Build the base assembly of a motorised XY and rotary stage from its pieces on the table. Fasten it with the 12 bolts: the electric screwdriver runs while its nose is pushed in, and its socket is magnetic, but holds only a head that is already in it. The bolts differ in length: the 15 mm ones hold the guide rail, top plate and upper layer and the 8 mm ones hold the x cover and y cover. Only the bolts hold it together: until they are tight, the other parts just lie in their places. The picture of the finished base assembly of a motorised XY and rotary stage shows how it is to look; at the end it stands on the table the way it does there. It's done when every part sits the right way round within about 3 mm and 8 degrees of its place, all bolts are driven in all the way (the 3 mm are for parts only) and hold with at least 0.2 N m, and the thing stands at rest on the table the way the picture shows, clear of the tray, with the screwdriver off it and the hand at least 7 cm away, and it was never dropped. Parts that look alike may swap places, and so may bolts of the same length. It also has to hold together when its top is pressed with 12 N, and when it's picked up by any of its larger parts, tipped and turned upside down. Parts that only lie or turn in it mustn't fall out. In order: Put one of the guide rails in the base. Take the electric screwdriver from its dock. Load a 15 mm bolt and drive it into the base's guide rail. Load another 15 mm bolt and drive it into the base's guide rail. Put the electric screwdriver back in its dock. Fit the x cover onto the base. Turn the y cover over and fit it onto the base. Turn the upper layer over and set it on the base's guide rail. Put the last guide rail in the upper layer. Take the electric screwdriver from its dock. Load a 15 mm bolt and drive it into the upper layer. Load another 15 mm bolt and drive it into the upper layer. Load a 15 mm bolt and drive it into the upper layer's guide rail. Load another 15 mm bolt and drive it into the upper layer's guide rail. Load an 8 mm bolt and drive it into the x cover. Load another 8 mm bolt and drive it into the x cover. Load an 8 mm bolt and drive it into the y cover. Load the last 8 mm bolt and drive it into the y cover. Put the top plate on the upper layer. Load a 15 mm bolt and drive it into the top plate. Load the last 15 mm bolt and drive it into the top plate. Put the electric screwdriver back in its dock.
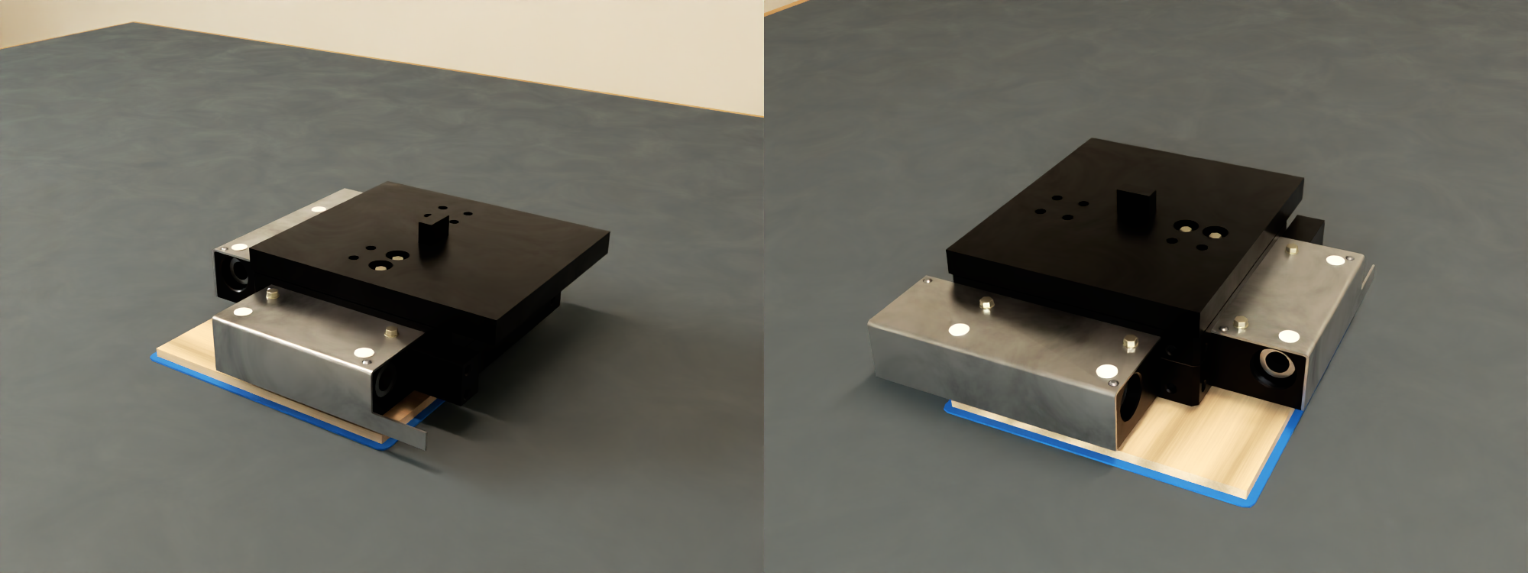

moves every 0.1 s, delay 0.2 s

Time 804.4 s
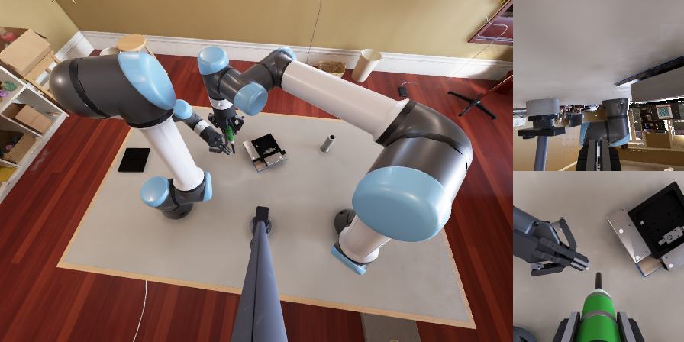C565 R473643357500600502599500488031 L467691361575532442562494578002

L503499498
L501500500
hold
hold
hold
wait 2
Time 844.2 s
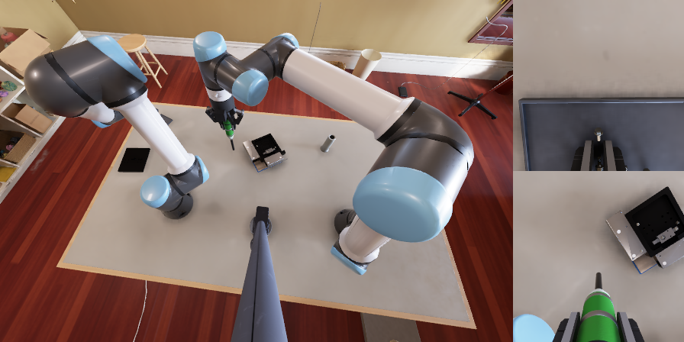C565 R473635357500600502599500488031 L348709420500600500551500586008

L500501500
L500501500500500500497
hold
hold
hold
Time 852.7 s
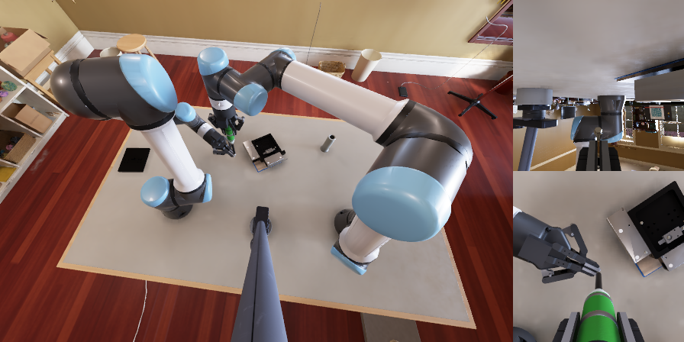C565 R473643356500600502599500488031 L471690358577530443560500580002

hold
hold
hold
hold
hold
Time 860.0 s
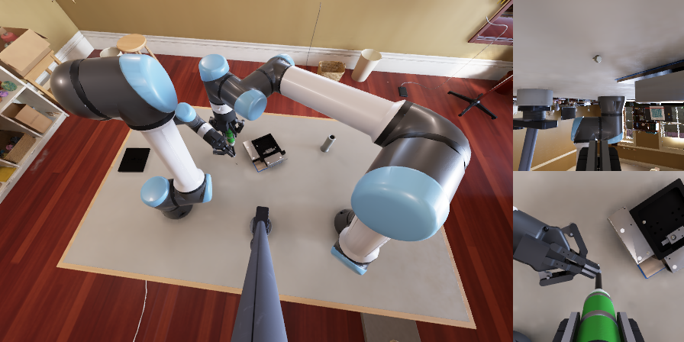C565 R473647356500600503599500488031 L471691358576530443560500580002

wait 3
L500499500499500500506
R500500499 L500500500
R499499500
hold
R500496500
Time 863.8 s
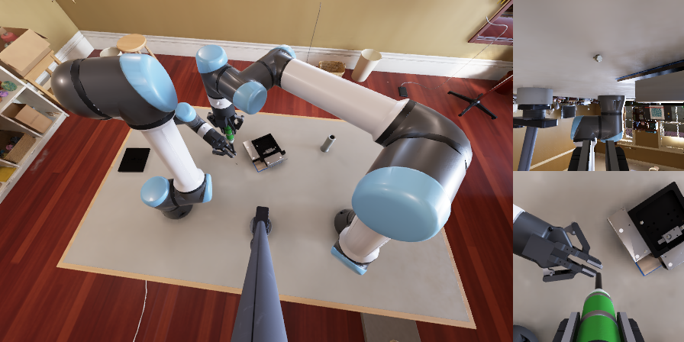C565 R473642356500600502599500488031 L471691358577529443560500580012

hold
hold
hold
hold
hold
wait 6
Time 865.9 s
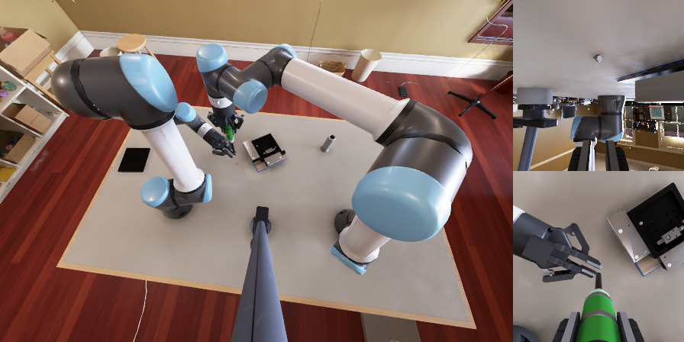C565 R473641357500600502599500488031 L471691358577529443560500580012

R525501527
R527512531501500500500 L499500501
R526522529 L495499504501500500500
R523527524 L489498508503501499497
R518529517 L478497513509503497500
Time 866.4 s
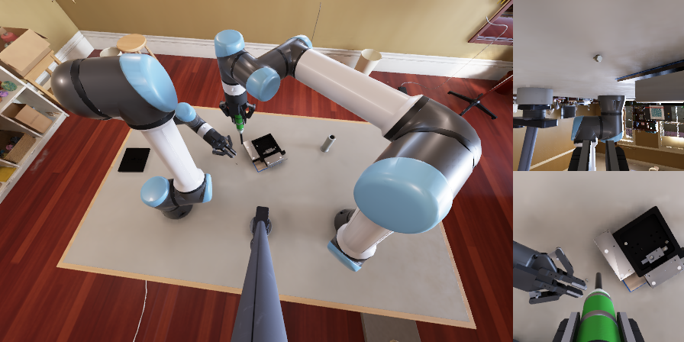C565 R485640369500600503599500488031 L471691358577529443560500580012

R513528512 L468498519517506494500
R507522507 L462501521525510491500
R503514503 L460504521531512490500
R501508501 L459505521533514490500
R500503500 L458505521533516491500
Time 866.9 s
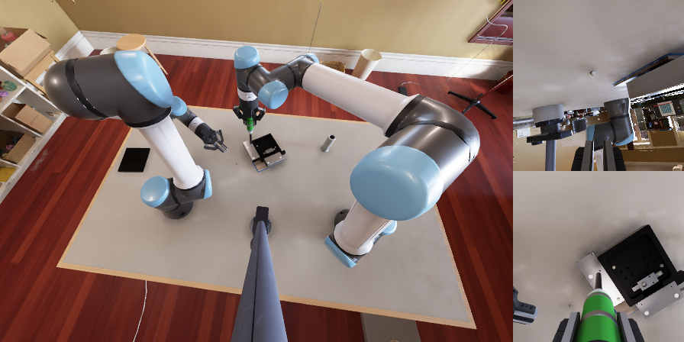C565 R493655378500600503599500488031 L457690366575537445565476572008

L457505521532517492500
L458505521531518494500
L458505522531519495500
L458505522530519495500
L458505522529520496500
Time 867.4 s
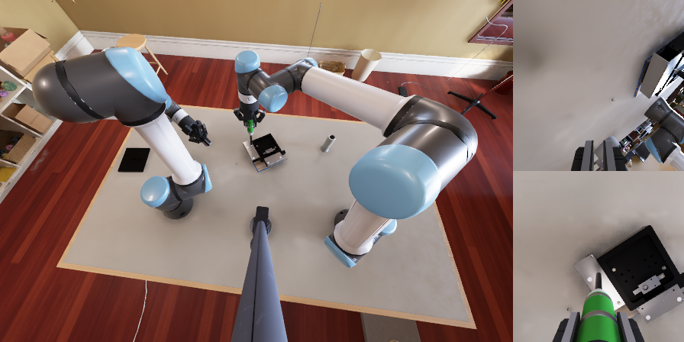C565 R494657378500600503599500488031 L434692377568556453571434524008

L457505522528521498500
L458505522527522499500
L459505522526523500500
L458505522525523502500
L458505522524524503500
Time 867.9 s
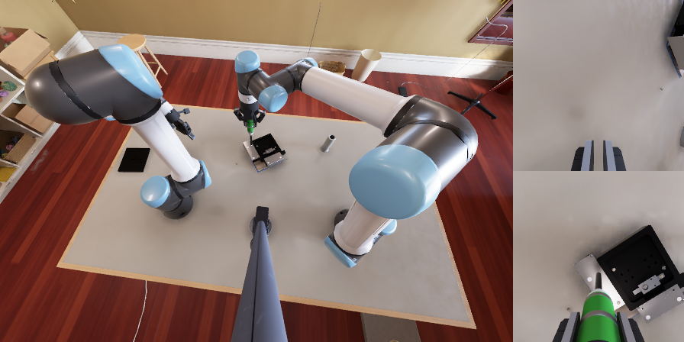C565 R494657378500600503599500488031 L411695389557574464563433460008

L457505521523525504500
L457505521521526505500
L457505522519526506500
L457504523518526507500
L456505523517526508500
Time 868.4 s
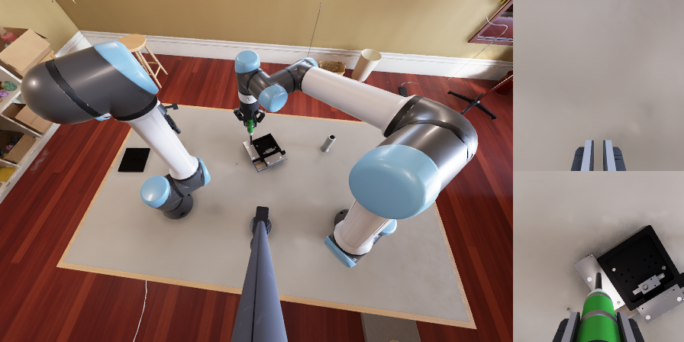C565 R494657378500600503599500488031 L388698401540589478535463414008

L455506523515526509500
L457506522513526510500
L459505522512526511500
L459504522511525512500
L462503520508523511500
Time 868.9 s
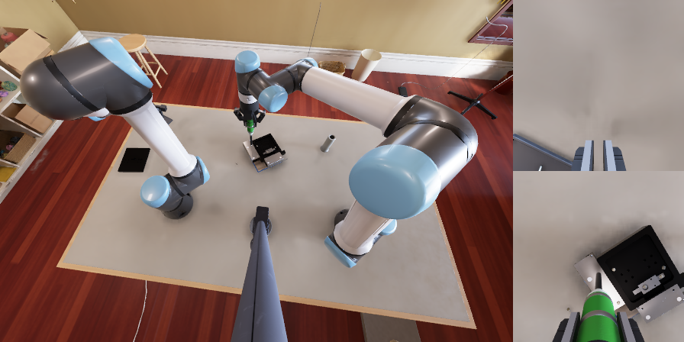C565 R494657378500600503599500488031 L364700413519598490491492401008

L472502514505517509500
L483502509504511506500
L493501504
L498501501
L500500500500500501500
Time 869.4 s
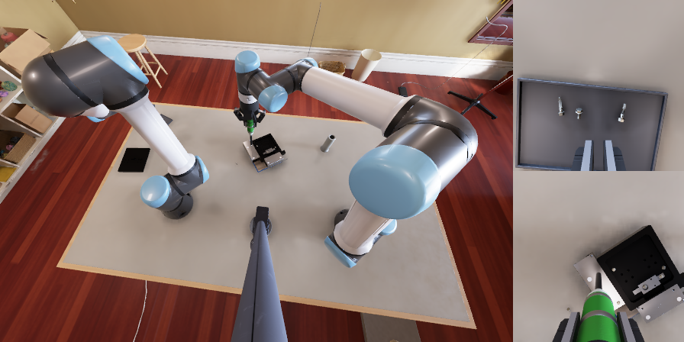C565 R493657378500600503599500488031 L347702421501600499457500410008

hold
hold
hold
hold
hold
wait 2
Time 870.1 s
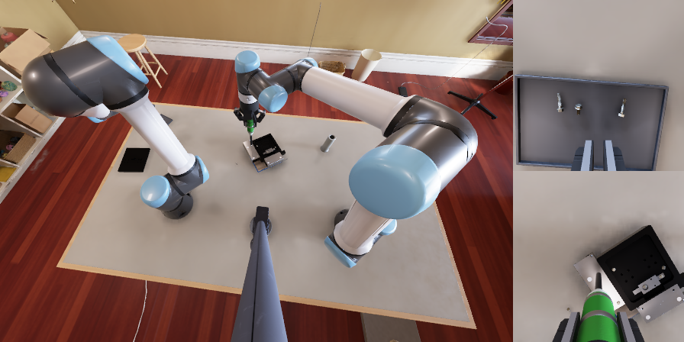C565 R494657378500600503599500488031 L346702422500600500456500410008

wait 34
R501500499
hold
R500499500
hold
hold
hold
R500500500
R500503500
R500505500
R500506500
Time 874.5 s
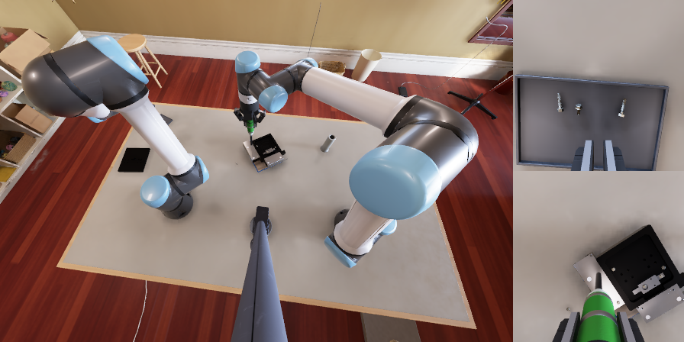C565 R494658378500600503599500488031 L346702422500600500456500410008

R500505500
R500505500
R500506500
hold
hold
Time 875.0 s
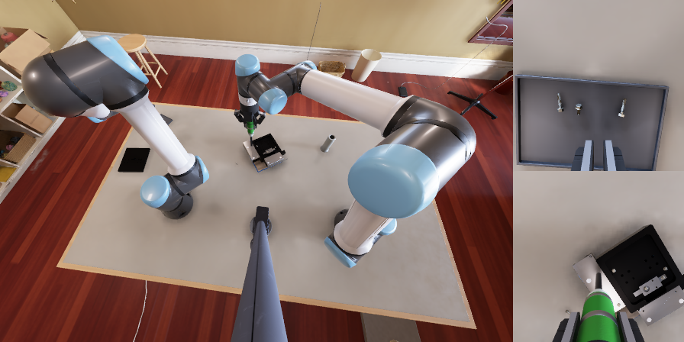C565 R494660378500600503599500488031 L346702422500600500456500410008

R500504500500500501500
R500505500
hold
hold
R500505500
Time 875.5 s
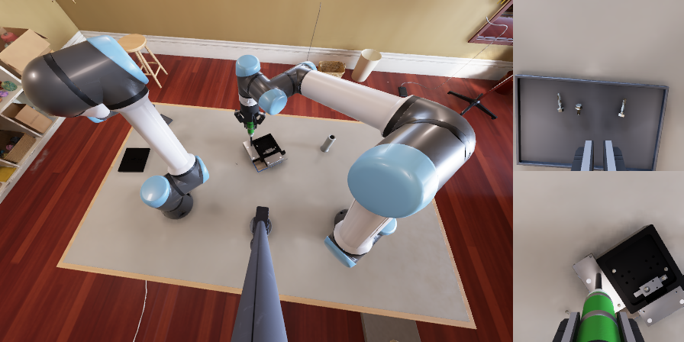C565 R494661378500600503599500488031 L346702422500600500456500410008

hold
hold
R500505500
hold
hold
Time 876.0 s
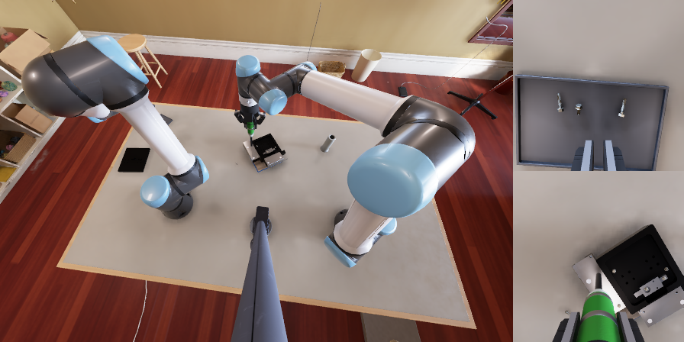C565 R494661378500600503599500488031 L346702422500600500456500410008

hold
hold
hold
hold
hold
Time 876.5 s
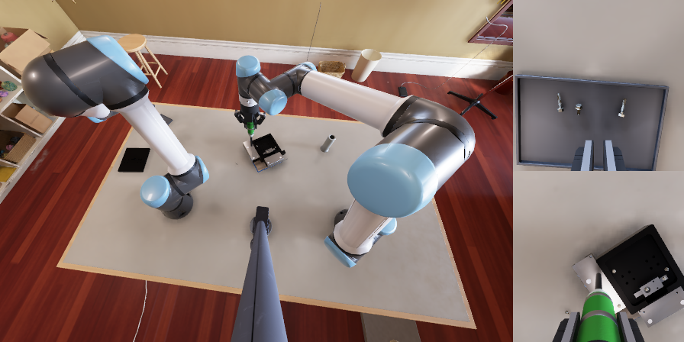C565 R494661378500600503599500488031 L346702422500600500456500410008

R499505500
hold
R500505500
R500505500
R500506500
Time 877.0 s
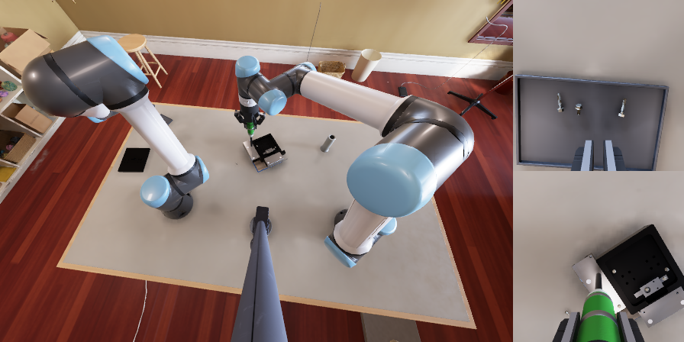C565 R494661378500600503599500488031 L346702422500600500456500410008

hold
hold
hold
hold
hold
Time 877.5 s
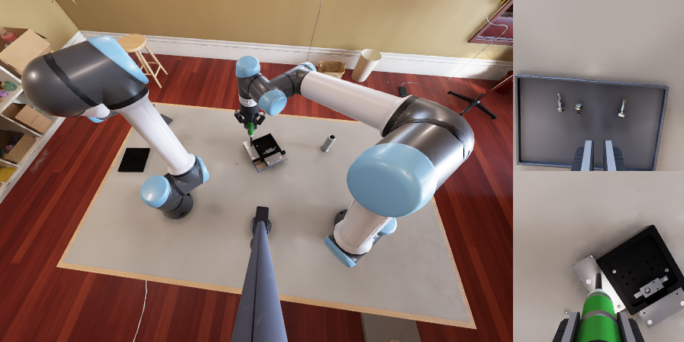C565 R494661378500600503599500489031 L346702422500600500456500410008

hold
hold
hold
hold
hold
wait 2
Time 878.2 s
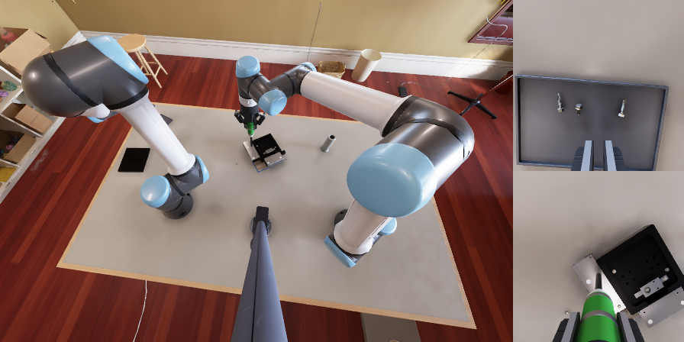C565 R494661378500600503599500488031 L346702422500600500456500410008

hold
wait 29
R500504500 L500500501500496500500
R500501500 L501500501500491500500
R499495500 L502500501500482500500
R499489500 L502500501500472500500
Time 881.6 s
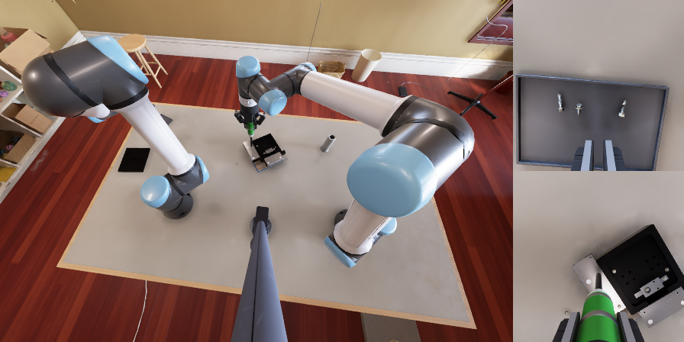C565 R494661378500600503599500488031 L346702422500600500459500409008

R499481500 L502500501500466500500
R499471499 L502500501500463500500
R494470493 L503501501500462500500
R486472485 L503501501500462500500
R477476477 L503500501500462500500
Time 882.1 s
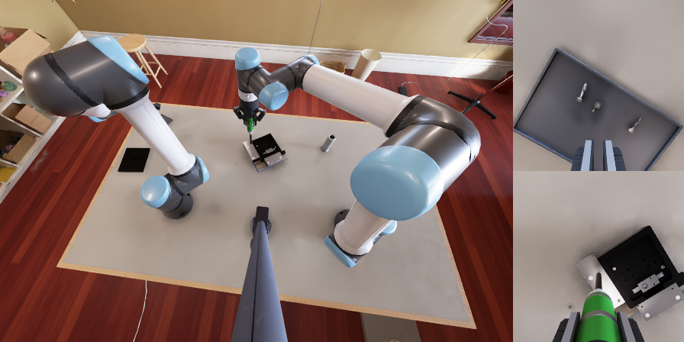C565 R493653378499600503599501488031 L347702422500600500510500401008

R471479470 L503499501500462501500
R469481468 L502500501500462501500
R470482468 L502500501500462500500
R476485473 L502500501500462500500
R483490480 L503500501500461500500
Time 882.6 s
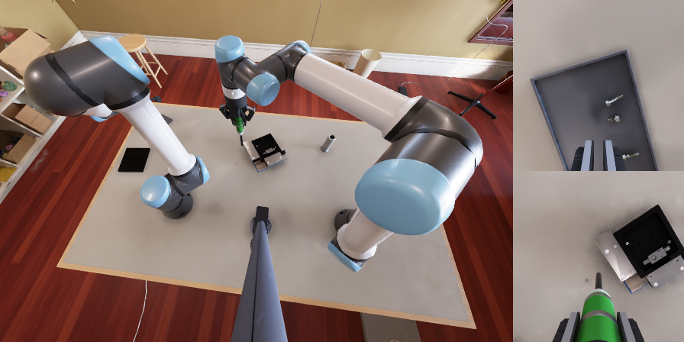C565 R481641365500600504599501488031 L349702423499600500573501432008

R491495490 L503500501500462500500
R497498497 L502500501500463500500
L502500502500462500500
L503500502500462500500
L503500501500462500500
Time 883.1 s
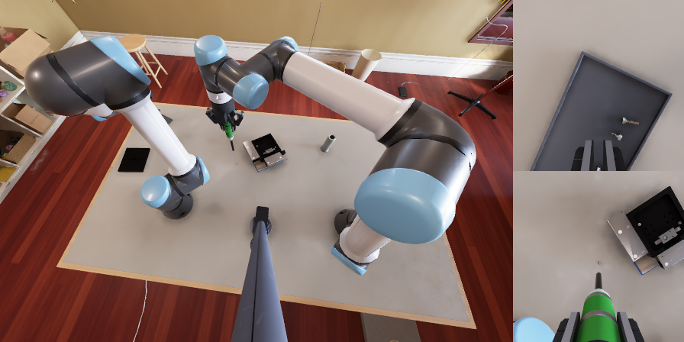C565 R473636356500600503599501488031 L350702423500600500600500498008

L503500501501462500500
L503501501501463500500
L503501501500464500500
L502500501500470500500
L501500501500480500500
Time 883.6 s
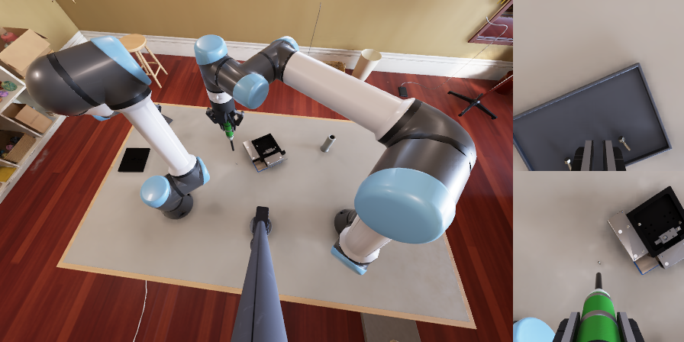C565 R473636356499600503599501488031 L352702424500600501577500564008

L500500500500489500500
hold
L500500500500499500500
hold
hold
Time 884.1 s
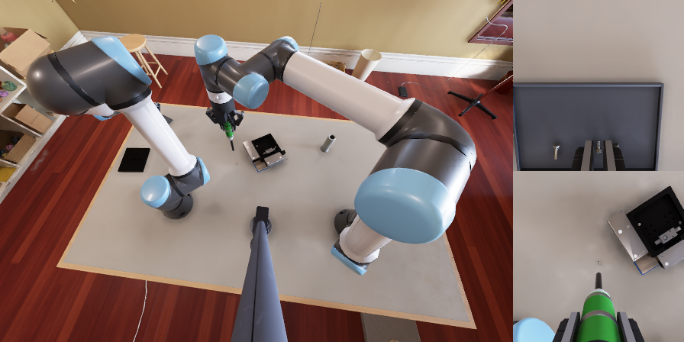C565 R473636356499600503599501488031 L352702424500600500550500586008

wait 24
L501500500500498500492
L504500499500492500500
L509501498500484500500
L514501496500474500500
L516501495500471500500
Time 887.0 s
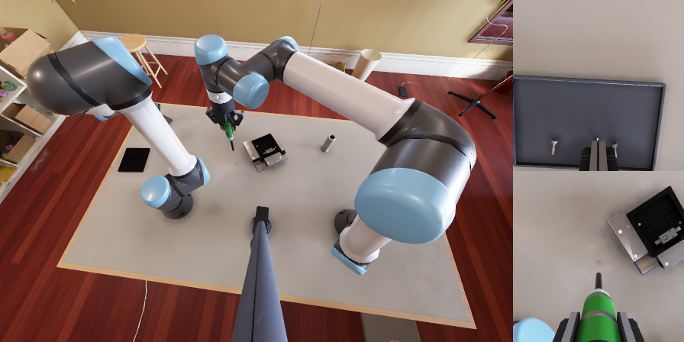C565 R473636356499600503599501488031 L354702424500600500543500590000

L513502496500475500500
L508504497500484500500
L504507498500492500500
L501509500
L499508500
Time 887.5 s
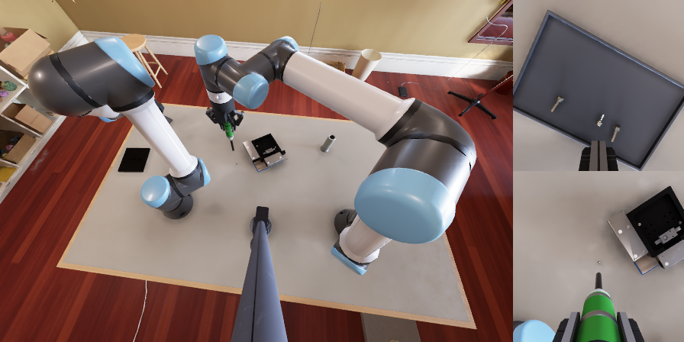C565 R473636356499600503599501488031 L360704422500600500503500600000

L498506500
L497504500
L496503500
L495500501
L495500501
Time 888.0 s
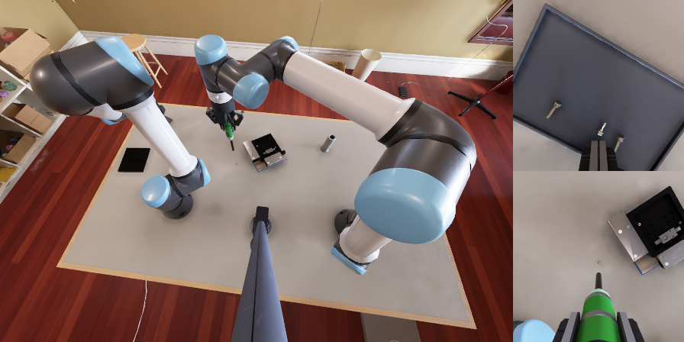C565 R473636356499600503599501488031 L359707422500600500502500600000

L495500500
L495499500
L495496501
L497492500
L499487500
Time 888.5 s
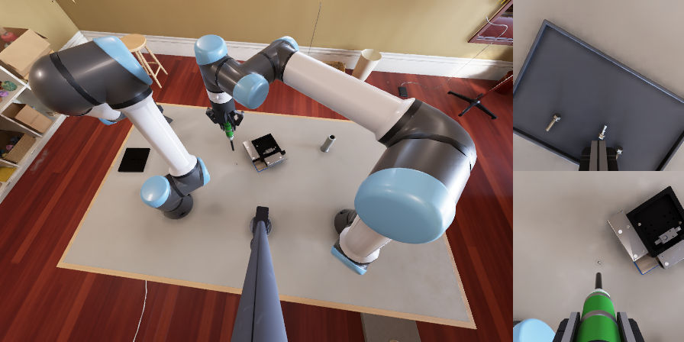C565 R473636356499600503599501488031 L356707422500600500502500600000

L500485500
L501489500
L501493500
hold
hold
